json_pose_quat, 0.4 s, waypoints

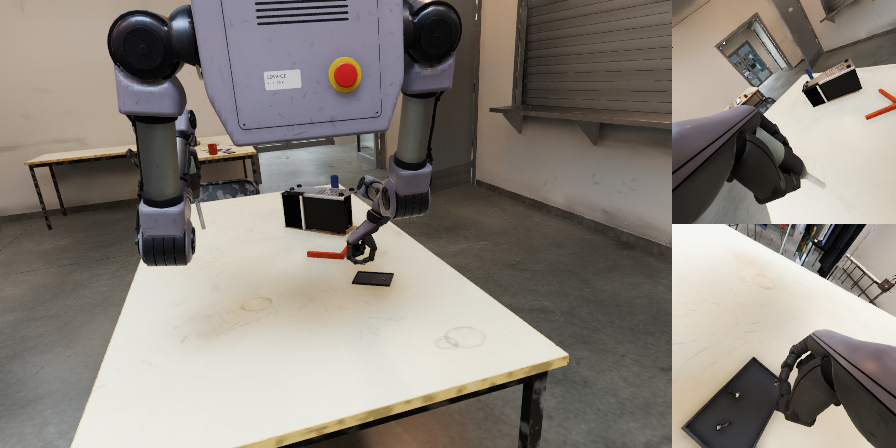R 455 -192 38, -13 -7 -99, 31 94 -11, 0, tips 16 40 108, 21 52 109, 5 44 65, -12 42 58, -27 39 53. L 480 262 344, 19 -4 -98, -95 23 -19, 25, tips 15 -20 124, 22 -61 125, 5 -59 125, -12 -43 56, -28 -40 51. Base. Camera -713 88 591, 93 -16 -33, -20 -98 -7
{"right": {"position": [0.455, -0.192, 0.038], "rotation": [0.061, -0.162, -0.984, 0.044], "gripper": 0.000, "thumb": [0.016, 0.040, 0.108], "index": [0.021, 0.052, 0.109], "middle": [0.005, 0.044, 0.065], "ring": [-0.012, 0.042, 0.058], "little": [-0.027, 0.039, 0.053]}, "left": {"position": [0.480, 0.262, 0.344], "rotation": [0.063, -0.617, 0.781, -0.074], "gripper": 0.025, "thumb": [0.015, -0.020, 0.124], "index": [0.022, -0.061, 0.125], "middle": [0.005, -0.059, 0.125], "ring": [-0.012, -0.043, 0.056], "little": [-0.028, -0.040, 0.051]}, "base": [0.000, 0.000, 0.000]}

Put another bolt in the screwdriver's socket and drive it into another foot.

{"right": {"position": [0.475, -0.189, 0.064], "rotation": [0.106, -0.290, -0.949, 0.061], "thumb": [0.016, 0.042, 0.107], "index": [0.021, 0.049, 0.107], "middle": [0.005, 0.044, 0.066]}, "left": {"position": [0.484, 0.203, 0.324], "rotation": [0.109, -0.519, 0.833, -0.158], "gripper": 0.010, "thumb": [0.020, -0.061, 0.108], "index": [0.020, -0.040, 0.116], "middle": [0.005, -0.041, 0.116], "little": [-0.027, -0.040, 0.051]}}
